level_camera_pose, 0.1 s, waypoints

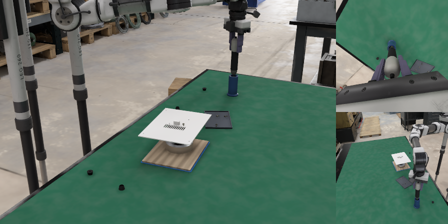R 272 467 1701, 0 100 0, 54 0 -84, 34. Base. Camera 670, 0 40 92, 100 1 0
R568617675500600500554500416034 B500500500

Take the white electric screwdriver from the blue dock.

R568594675499600500553500415000
